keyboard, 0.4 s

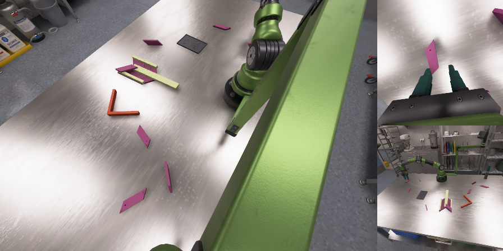R 432 463 894, 0 100 -1, -63 0 -78, 42. Camera 1282, 0 92 40, 100 0 0

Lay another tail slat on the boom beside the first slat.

> d23 f23 s2 e2
